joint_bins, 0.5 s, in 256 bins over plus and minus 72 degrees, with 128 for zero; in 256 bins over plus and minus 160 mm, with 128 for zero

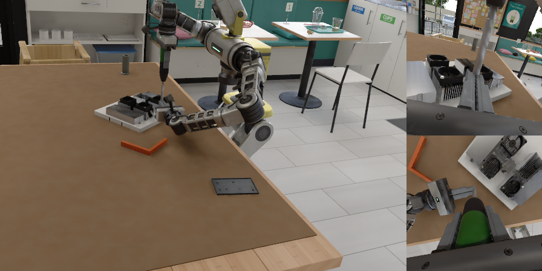R joints 115 -3 -85 75 -68 99 -99, 381 91 283, 1 0 -100, 0 -100 0, 37. L joints 62 62 -94 103 2 50 -124, 381 99 109, 0 -100 -1, -100 0 0, 2. Torso joints 320. Base. Camera 946 1704 818, -39 -81 -44, -92 38 11

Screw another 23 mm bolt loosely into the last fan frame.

128 128 128 128 128 128 128 0 128 128 128 128 128 128 128 40 128 128 128 128
